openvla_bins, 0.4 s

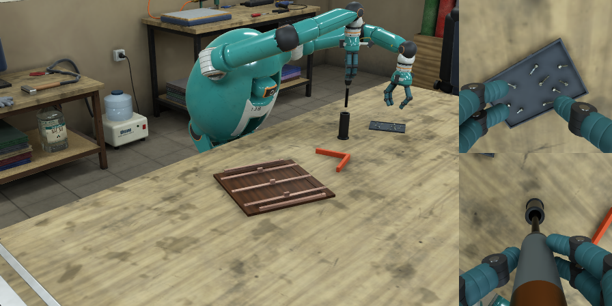R 466 -310 2000, 2 91 41, -3 41 -91, 21, tips 0 -20 145, 12 17 146, -12 18 146. L 712 -207 2186, -7 92 39, 60 35 -72, 38, tips 0 25 143, 12 -31 145, -12 -31 145. Base. Camera 813, -1 -91 -41

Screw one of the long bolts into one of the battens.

128 128 128 128 128 128 12 128 128 128 128 128 128 128 128 128 120 153 138 126 89 122 58 128 127 126 128 130 127 128 129 127 128 128 128
